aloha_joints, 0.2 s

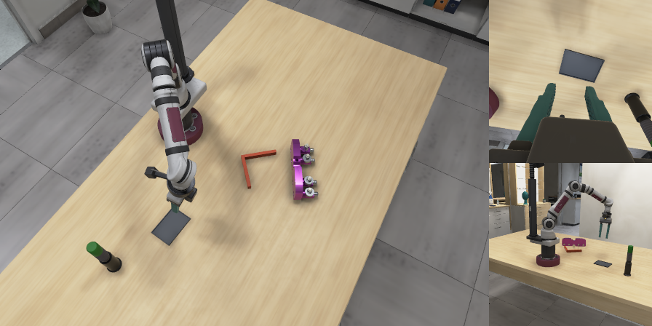R joints 46 29 89 -33 84 -72, 252 -310 194, -21 0 -98, 11 -99 -2, 40. Camera 629 -577 1158, -25 43 -87, 86 51 0
[0.797, 0.510, 1.551, -0.583, 1.465, -1.262, 0.51]

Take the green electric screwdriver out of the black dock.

[0.946, 0.517, 1.493, -0.516, 1.442, -1.231, 0.51]
